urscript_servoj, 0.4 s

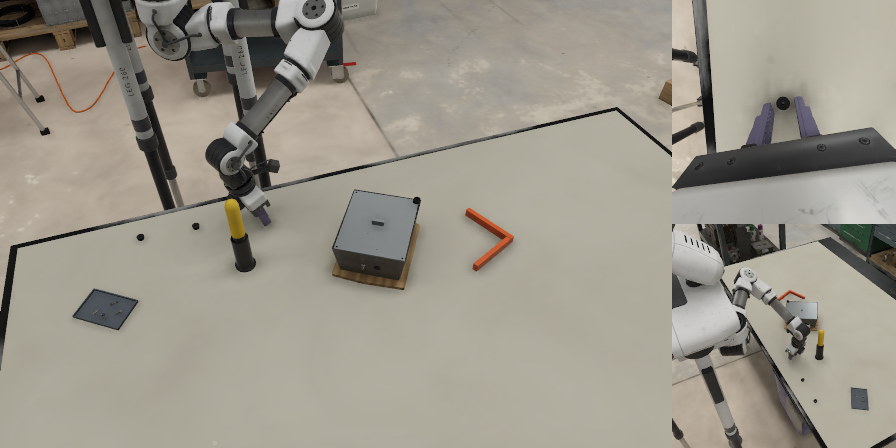R joints -65 101 120 131 103 75 3, 555 96 15, -9 24 -97, 94 34 0, 30. Torso joints 646. Base. Camera 1526 21 954, -67 18 -72, 30 95 -4
servoj([-1.1283, 1.7647, 2.1014, 2.2823, 1.7940, 1.3135, 0.0609])
rq_move(185)
set_torso([0.646])
set_base([0.000, 0.000, 0.0000])

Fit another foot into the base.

servoj([-1.1267, 1.7636, 2.1018, 2.2810, 1.7944, 1.3137, 0.0602])
rq_move(254)
